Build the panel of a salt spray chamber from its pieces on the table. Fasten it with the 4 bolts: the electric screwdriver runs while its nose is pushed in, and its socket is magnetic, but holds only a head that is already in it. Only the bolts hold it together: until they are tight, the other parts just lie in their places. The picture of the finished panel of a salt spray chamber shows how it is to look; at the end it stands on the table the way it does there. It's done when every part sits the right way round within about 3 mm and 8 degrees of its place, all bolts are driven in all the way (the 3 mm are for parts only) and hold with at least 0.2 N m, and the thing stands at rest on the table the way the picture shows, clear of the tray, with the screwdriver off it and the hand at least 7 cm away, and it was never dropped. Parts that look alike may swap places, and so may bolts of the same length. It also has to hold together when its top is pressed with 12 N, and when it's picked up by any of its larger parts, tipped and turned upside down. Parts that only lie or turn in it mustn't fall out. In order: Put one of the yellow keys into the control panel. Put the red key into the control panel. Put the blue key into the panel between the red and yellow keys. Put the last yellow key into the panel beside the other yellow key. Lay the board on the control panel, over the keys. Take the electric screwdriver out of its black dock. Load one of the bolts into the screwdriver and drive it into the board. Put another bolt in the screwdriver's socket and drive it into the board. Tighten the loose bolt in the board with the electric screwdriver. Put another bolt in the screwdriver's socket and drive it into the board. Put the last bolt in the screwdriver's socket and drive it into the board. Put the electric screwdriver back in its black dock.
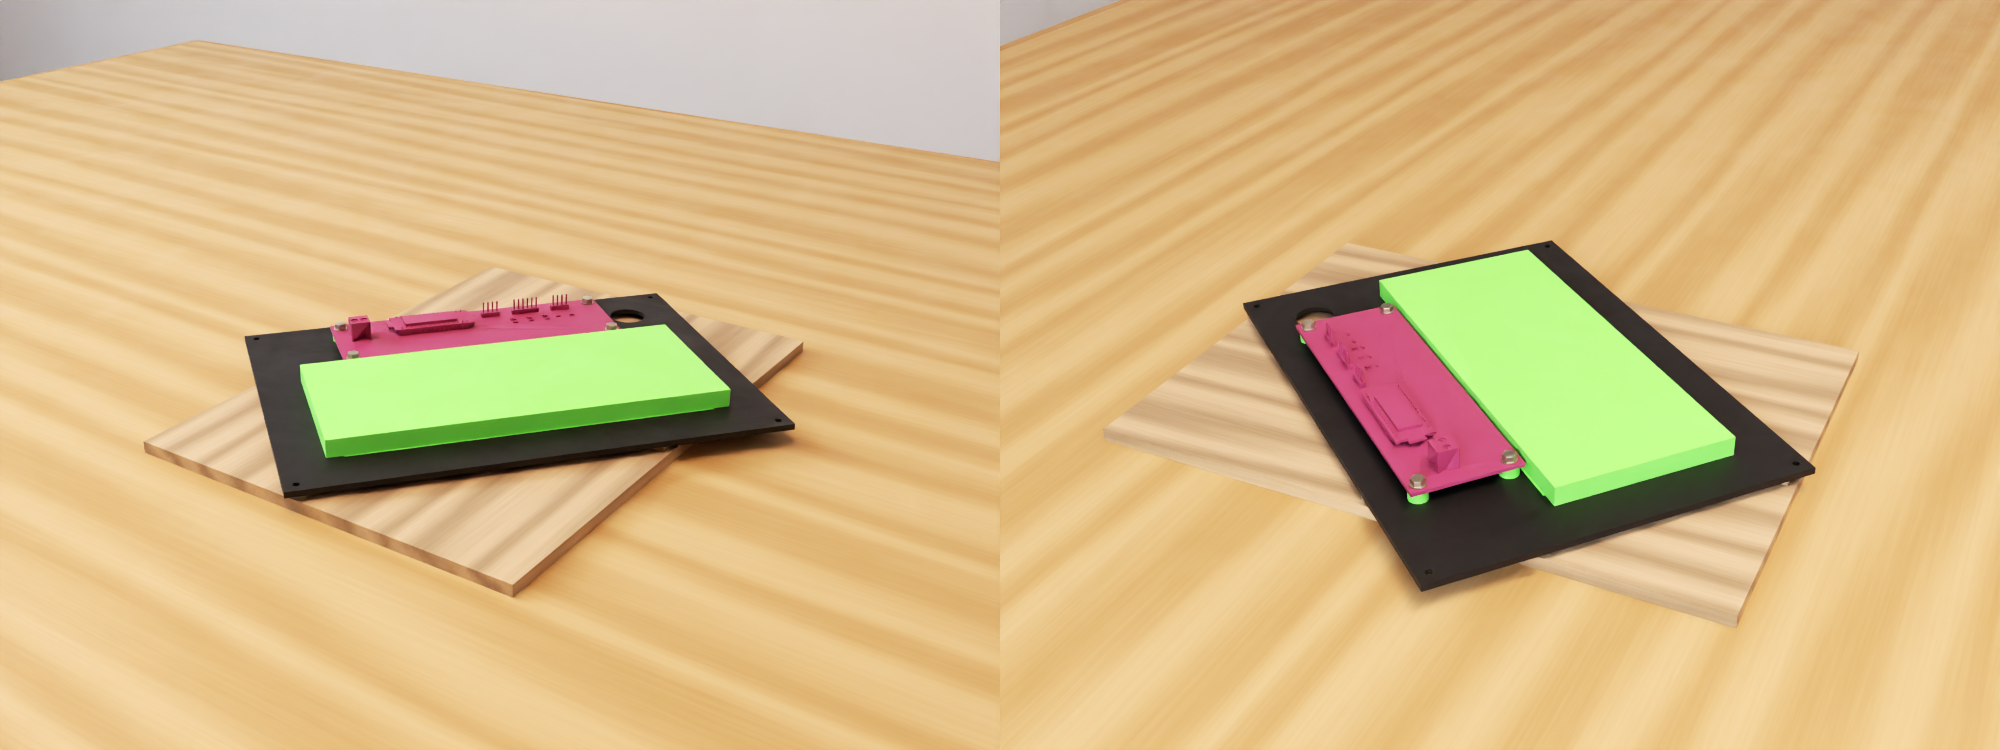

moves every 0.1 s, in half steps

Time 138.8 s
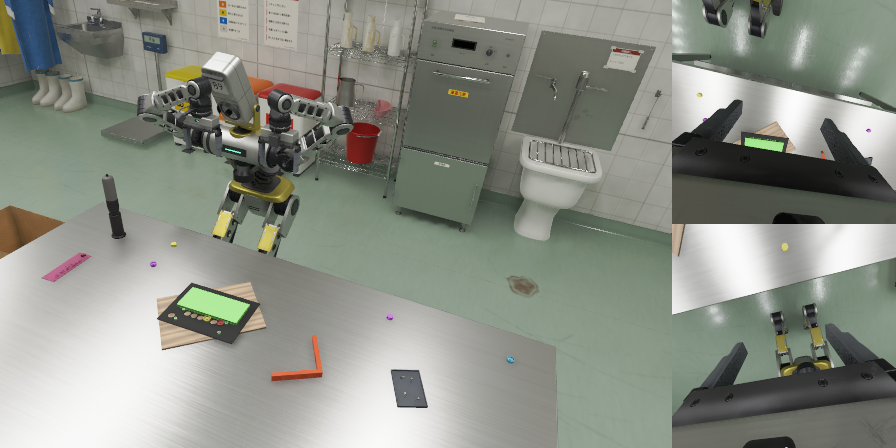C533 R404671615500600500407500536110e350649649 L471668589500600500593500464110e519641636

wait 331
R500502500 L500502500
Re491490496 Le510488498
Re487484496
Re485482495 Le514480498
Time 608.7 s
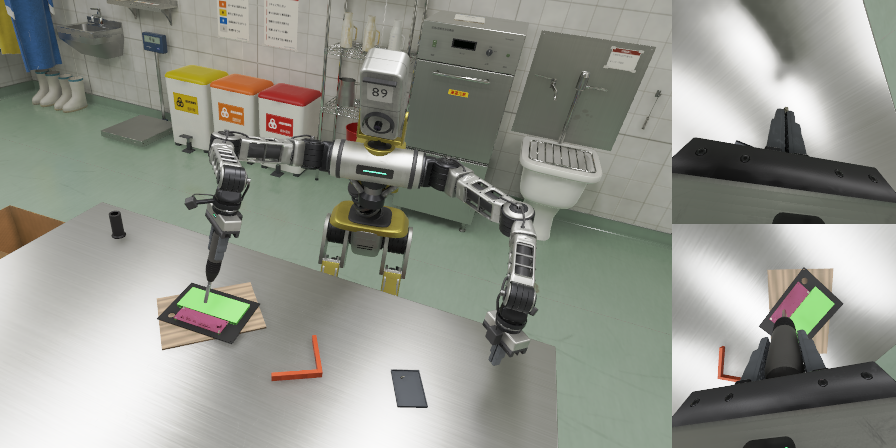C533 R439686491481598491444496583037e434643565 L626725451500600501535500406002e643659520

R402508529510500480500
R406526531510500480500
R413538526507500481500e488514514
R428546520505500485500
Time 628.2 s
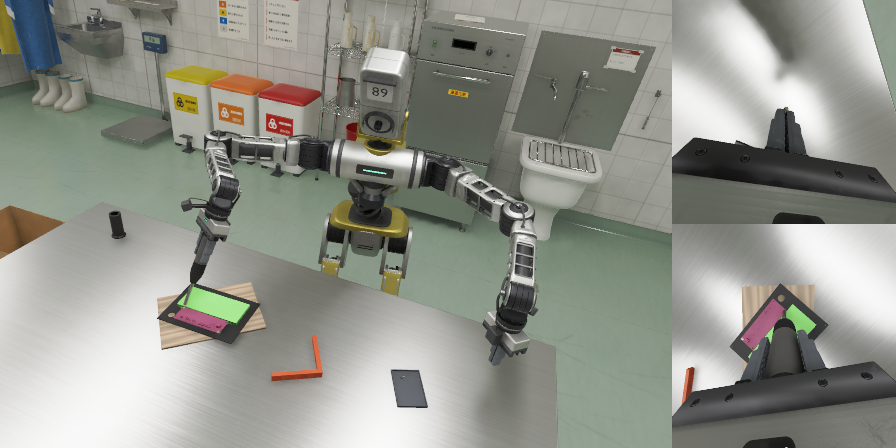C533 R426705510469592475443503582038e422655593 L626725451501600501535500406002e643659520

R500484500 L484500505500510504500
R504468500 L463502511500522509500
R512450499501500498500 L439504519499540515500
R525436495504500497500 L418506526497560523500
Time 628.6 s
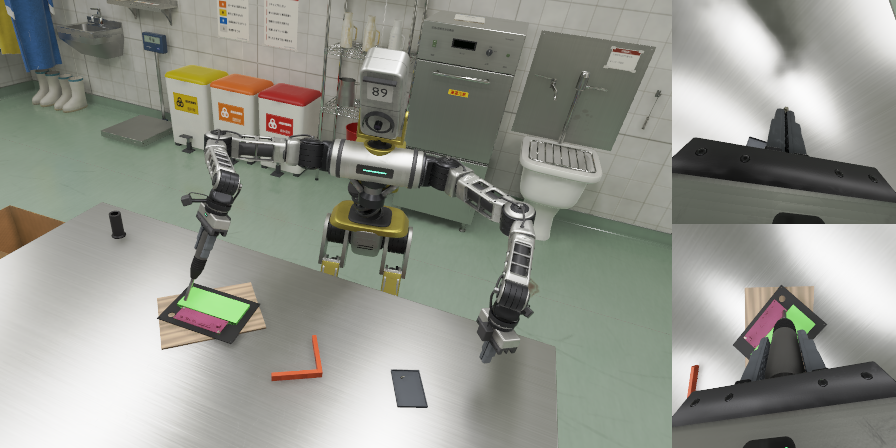C533 R427699510470592475443504582038e422654593 L618726454494600501519502402002e644660521

R546428485505500494500 L404506535492576530500
R570436477506500492500e516462445 L399506537487584534500
R591450474507500490500 L402500534482588536500
R604466476507500490500 L406500531475588537500
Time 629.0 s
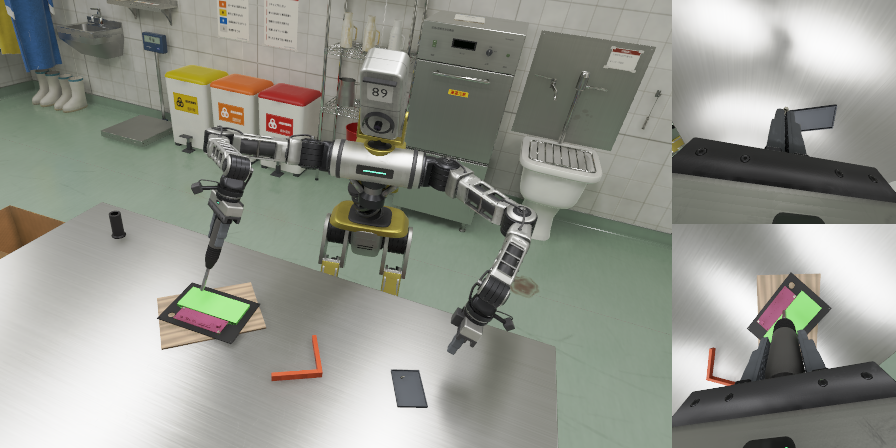C533 R440687506475595480443503582038e425647582 L597727461472596503460491409002e647663522

R607476473508500488500 L410500528470586538500
R606480475510500489500 L412504528465584538500
R606482477510500489500 L414504524459580538500
R604486476508500488500e546474436 L416504525453578539500
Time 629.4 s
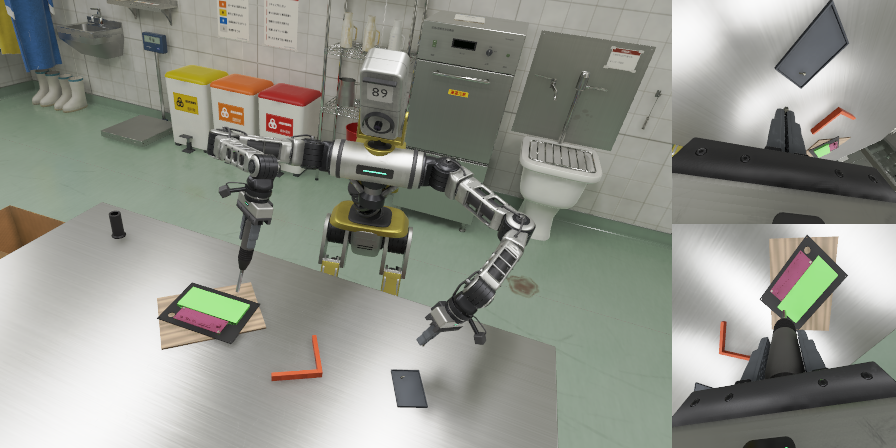C533 R463683501483598487443501582038e433642567 L578727467449586504423456454002e647670523

R602488471509500487500 L418504526449574539500
R601488468508500488500 L418502526443572538500
R600494470508500488500 L414500524438568538500
R601496472508500488500 L413498526436562539500
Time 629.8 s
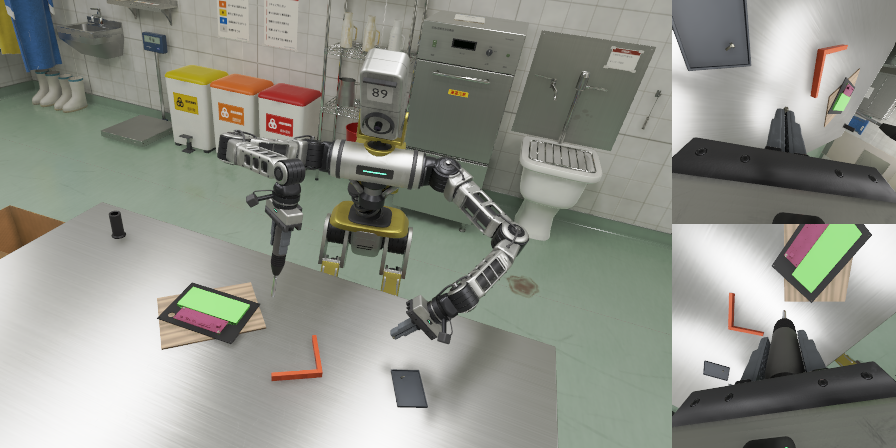C533 R485681494492599493444501583038e444639553 L560728472429570506432429519002e645680524

R603498473507500490500 L414500529431558539500
R599498476506500492500 L413500530427554539500
R587496479505500494500 L411498531424550540500
R566494484503500495500e550492471 L405494533421544541500
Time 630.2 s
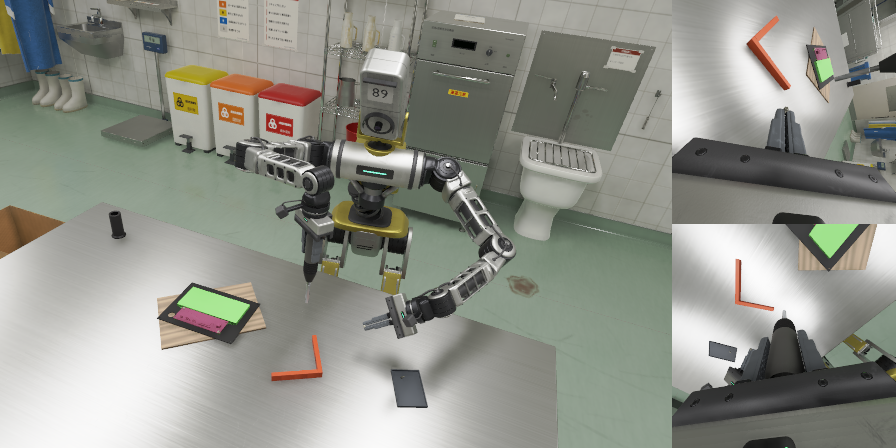C533 R505681489498600499444500583038e458638542 L541728478413549507472440575002e639693526

R545494491502500496500 L401494533419538540500
R524494496 L405494533426530537500
R509496500 L418500530436522530500
L438502525453514523500
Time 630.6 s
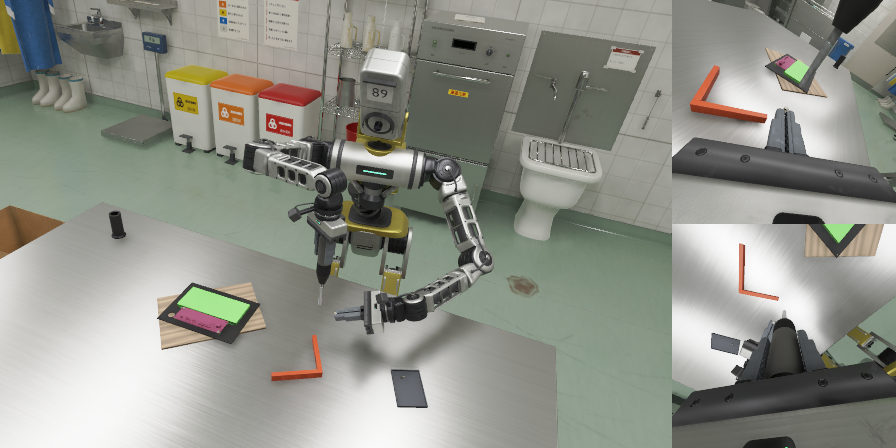C533 R512681487499600500444500583038e463637539 L522727485404528508503485599002e627706530

L456502516470508514500
R500496500501500498500 L476500508484504505500
L489500504
hold
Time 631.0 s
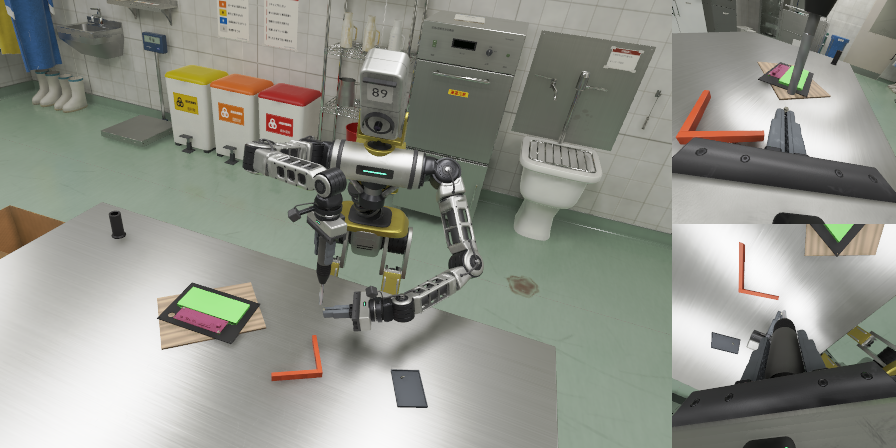C533 R512680487500600500444500583038e463638539 L515727488403523507508500600002e622709531

L500498500
hold
hold
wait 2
L500500500499500502500
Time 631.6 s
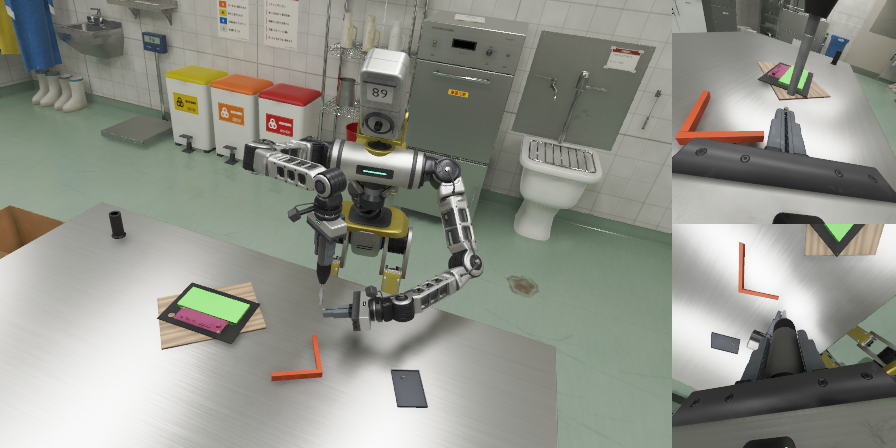C533 R512680487500600500444500583038e463638539 L515727487403523508508500600002e622709531

hold
hold
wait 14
L499498502
L493494501
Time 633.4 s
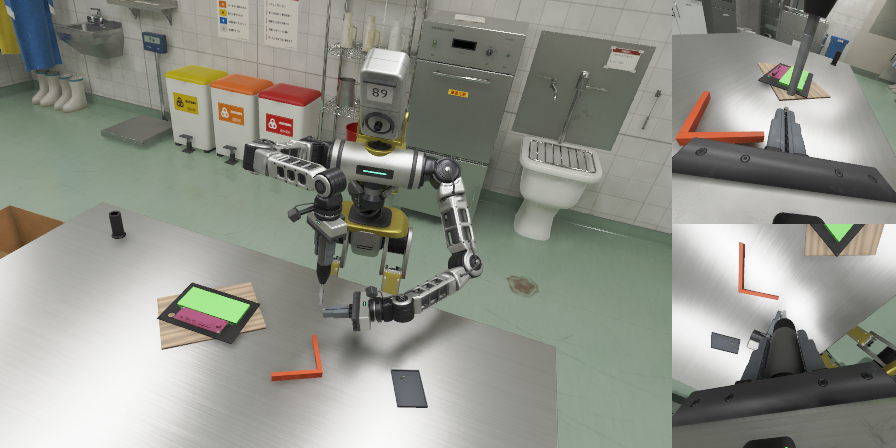C533 R512680487500600500444500583038e463638539 L515727488403522507508500600002e622710531

L488490501
L487488503
L489486504
L494486504
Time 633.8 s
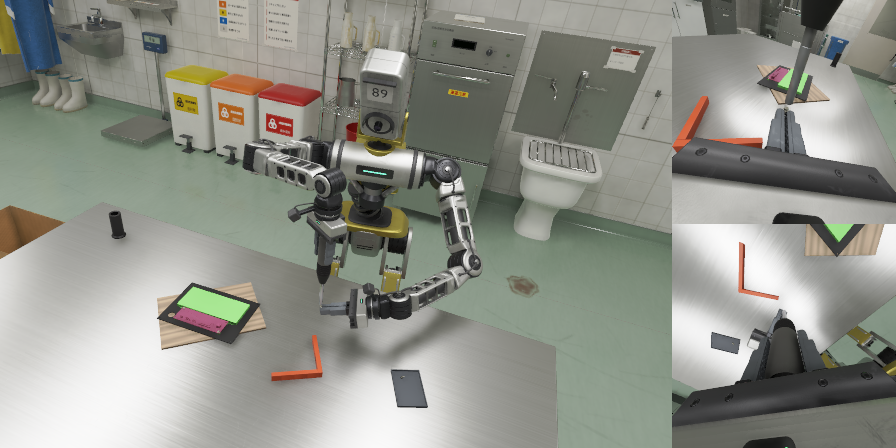C533 R512680487500600500444500583038e463638539 L513725488403522507508500600002e621709530

L499486502
L502488501
L500488500
L500488500
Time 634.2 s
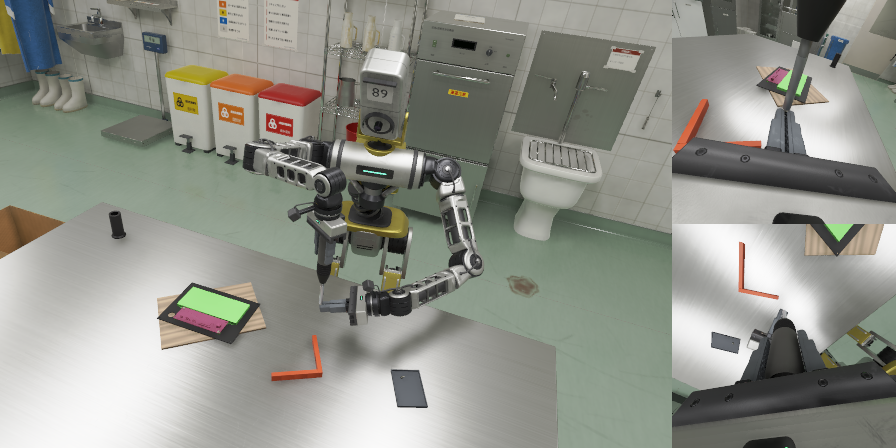C533 R512680487501600500444500583038e463637539 L513723488403523507508500600002e622708530

L498488499500500504500
L498488499501502512500
L498490499502500519500
L497492501502500523500
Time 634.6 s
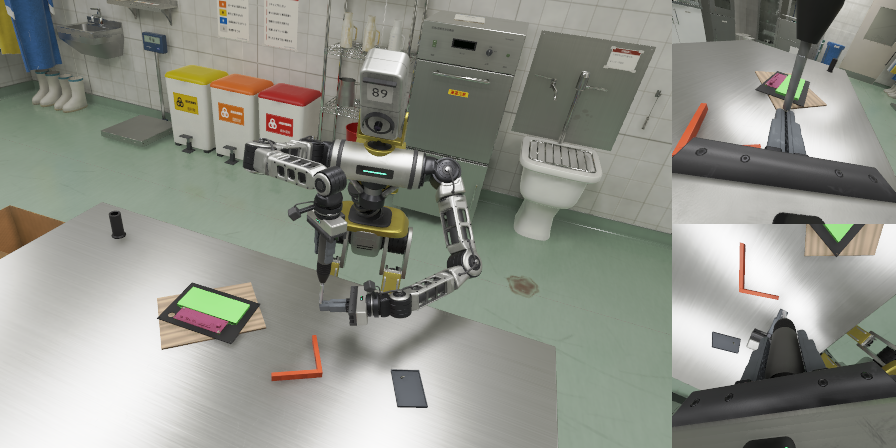C533 R512679487500600500444500583038e463637539 L512722488402517508508500600002e621710531

L497494501502500523500
L495496502502500523500
L497496501501500521500
L497496501
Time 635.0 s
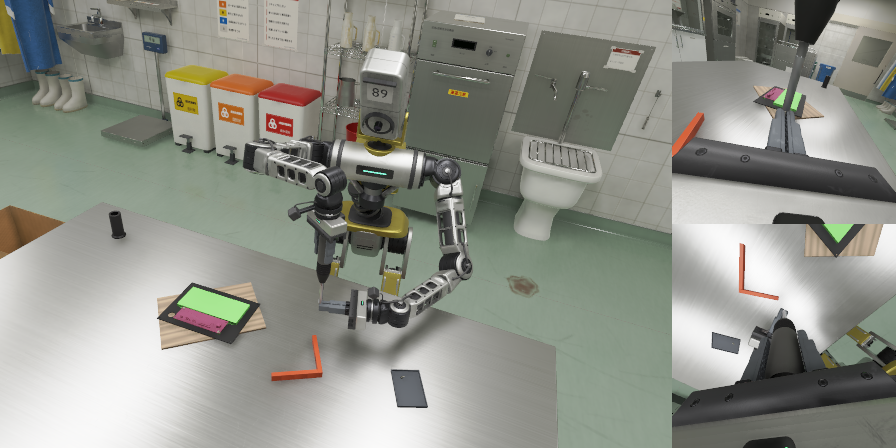C533 R512680487500600500444500583038e463637539 L512721488400502508508500600001e616715536

hold
hold
hold
L500502500
L500506500
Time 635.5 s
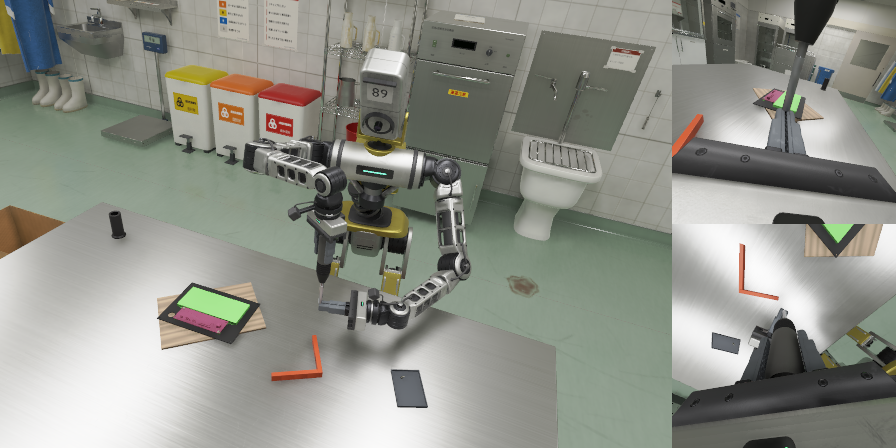C533 R512680487500600500444500583038e463637539 L512722488400501508508500600001e616716536

L501508503
L501506503
hold
hold
hold
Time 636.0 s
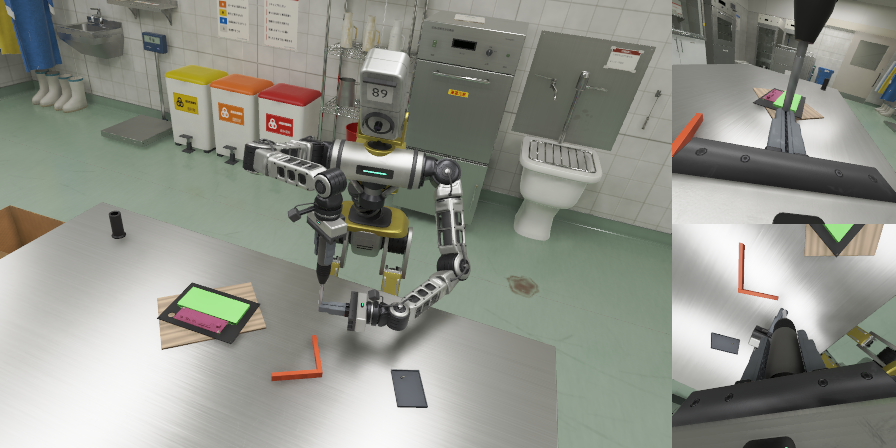C533 R512680488500600500444500583038e463638539 L512722488400500508508500600001e615716537

hold
hold
L500504500500500500514
L500504500500500500508
hold
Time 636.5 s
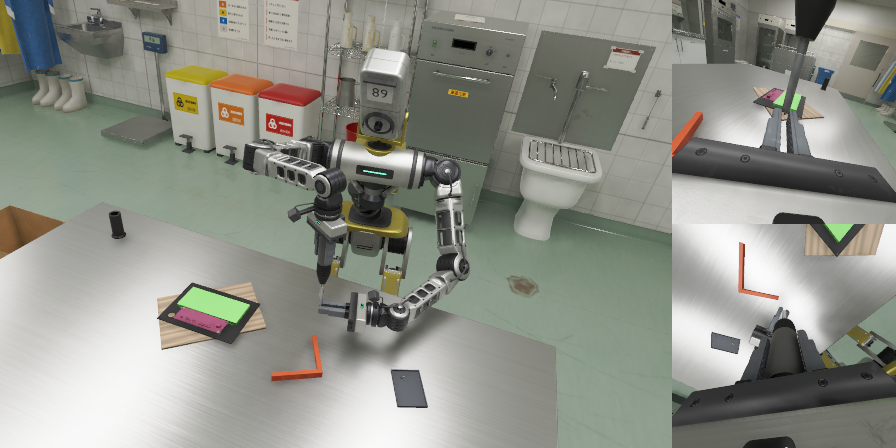C533 R512680487500600500444500583038e463638539 L512723488400500508508500600008e615716537

hold
hold
hold
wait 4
R500494500 L500500500500500500505
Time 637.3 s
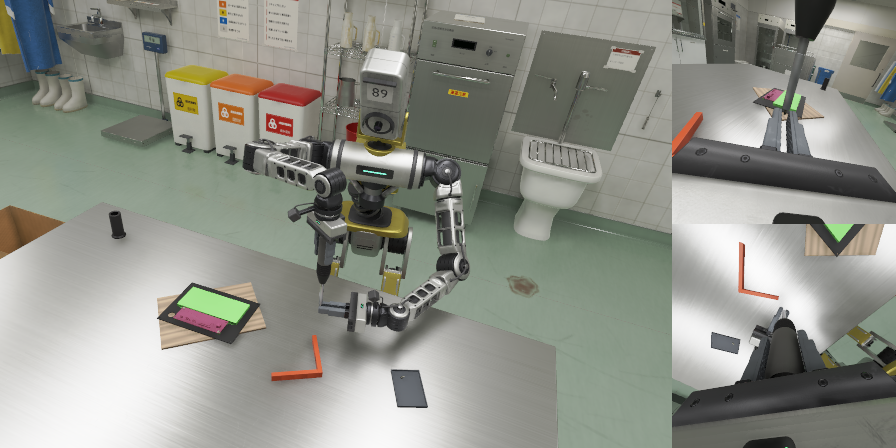C533 R512680487500600500444500583038e463638539 L512723488400500508508500600008e615716537

R500490500
R499484502
R496480503 L499498502
R493482501
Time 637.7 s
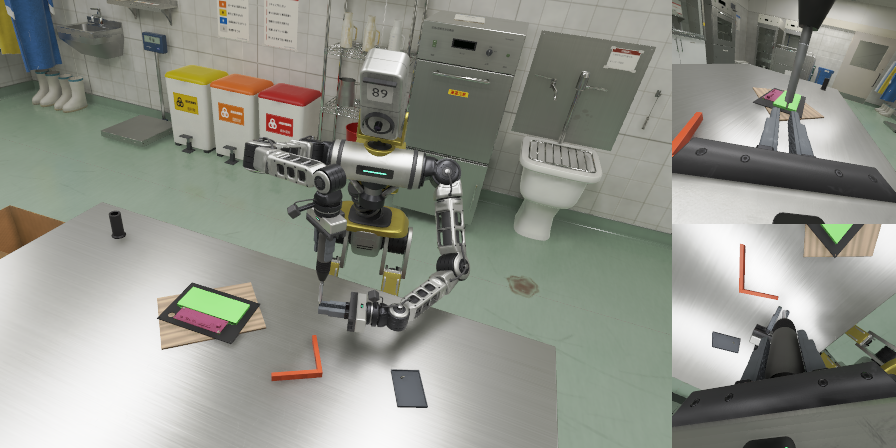C533 R511678488500600500444500583038e463637540 L512723488400500508508500600013e615716537

R488486501
R487492500
hold
hold
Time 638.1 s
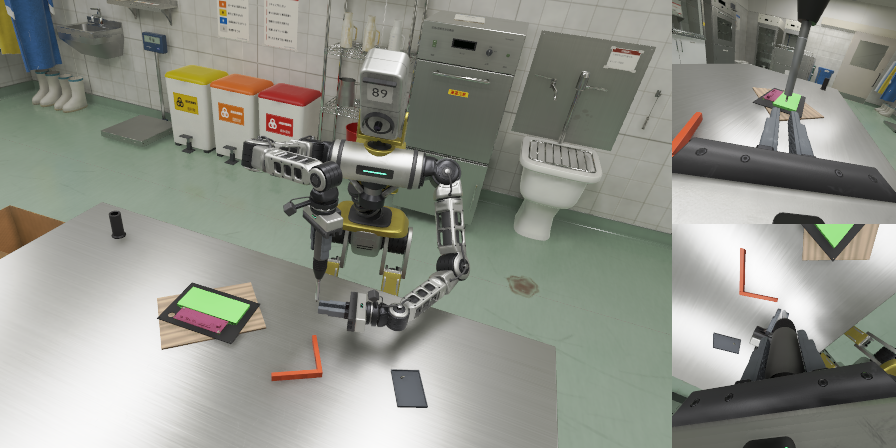C533 R509677488500600500444500583038e462636540 L512723488400500508508500600013e615716537

hold
hold
hold
hold
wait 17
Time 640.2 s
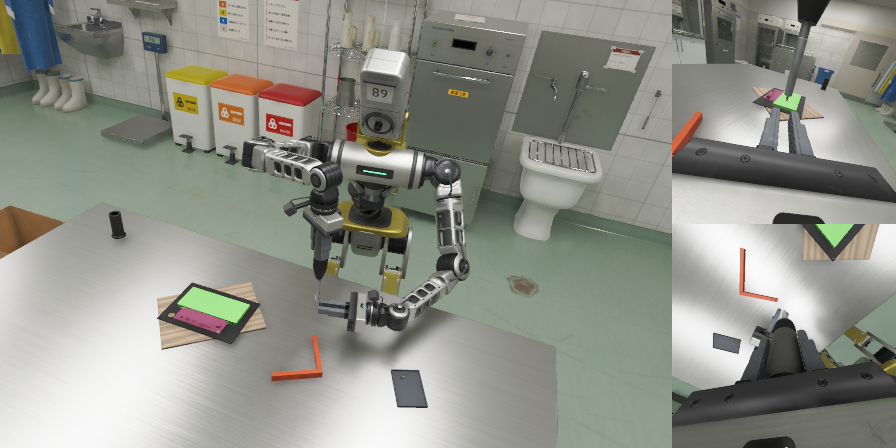C533 R509677488500600500444500583038e462636540 L512723488400500508508500600013e615716537

hold
hold
hold
hold
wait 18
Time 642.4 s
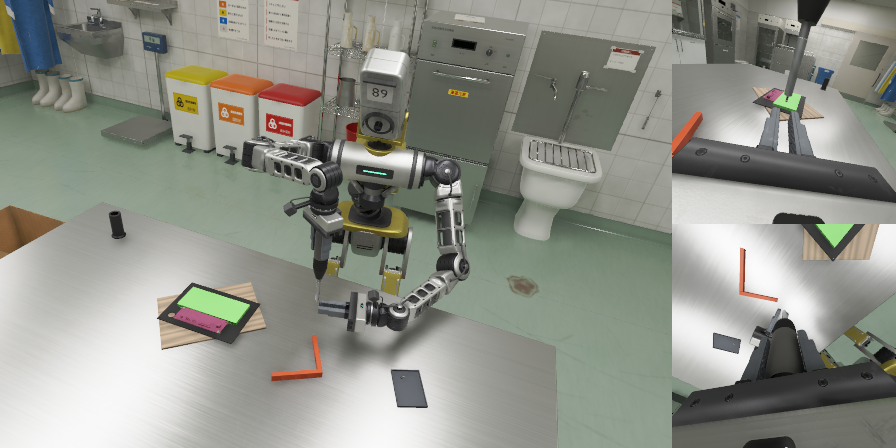C533 R509677488500600500444500583038e462636540 L512723488400500508508500600013e615716537

hold
hold
hold
hold
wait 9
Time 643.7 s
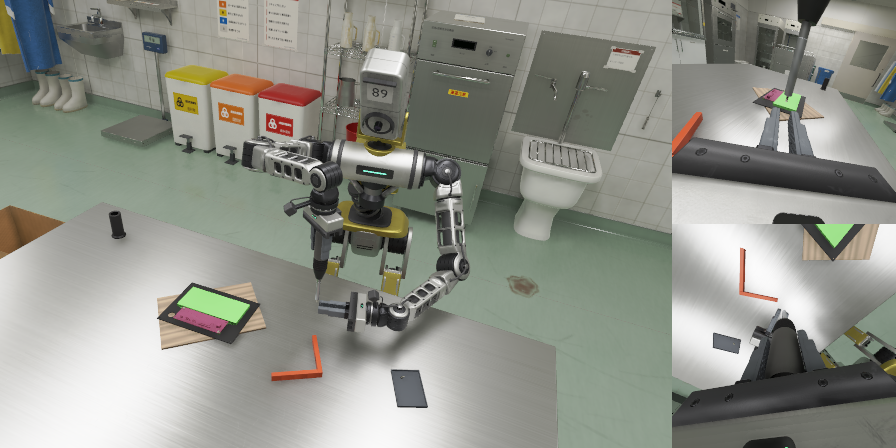C533 R509677488500600500444500583038e462636540 L512723488400500508508500600013e615716537

hold
hold
hold
hold
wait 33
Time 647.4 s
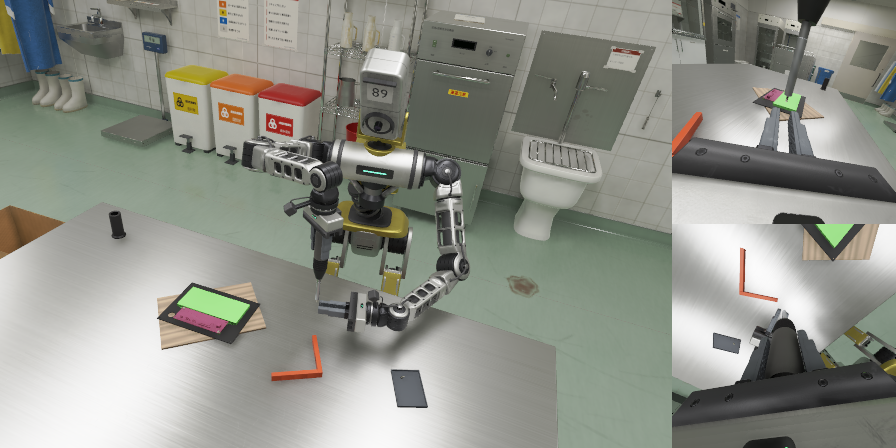C533 R509677488500600500444500583038e462636540 L512723488400500508508500600013e615716537

hold
hold
hold
hold
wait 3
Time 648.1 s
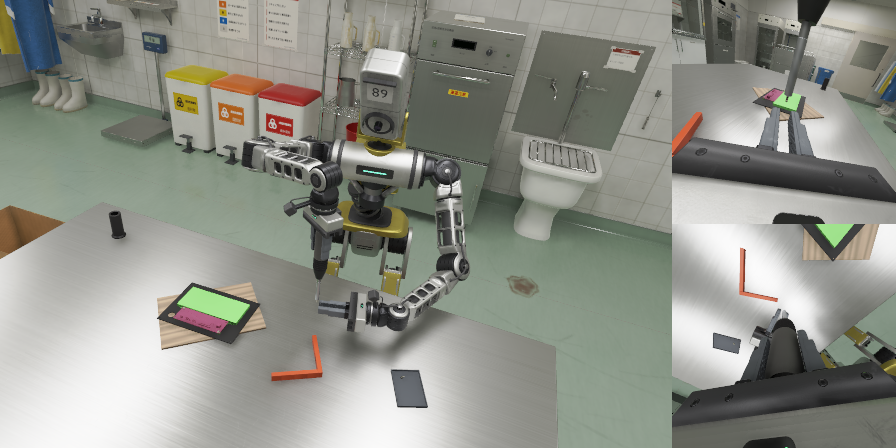C533 R509677488500600500444500583038e462636540 L512723488400500508508500600013e615716537

hold
hold
hold
hold
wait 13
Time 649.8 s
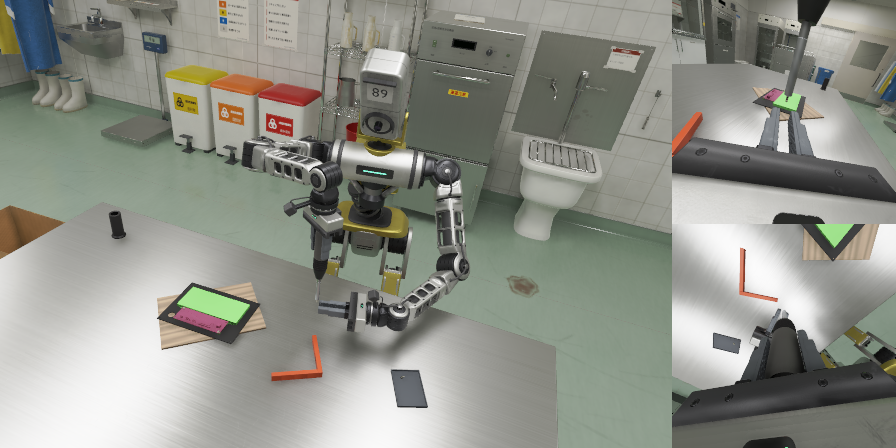C533 R509677488500600500444500583038e462636540 L512723488400500508508500600013e615716537

hold
hold
hold
hold
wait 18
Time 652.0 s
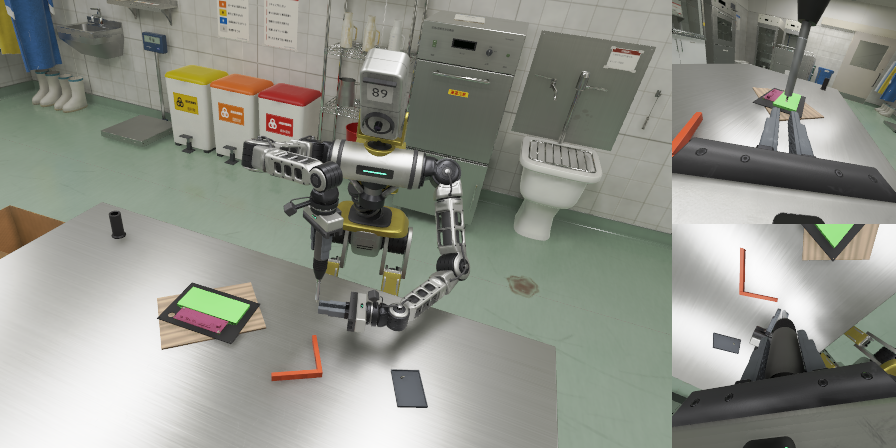C533 R509677488500600500444500583038e462636540 L512723488400500508508500600013e615716537

hold
hold
hold
hold
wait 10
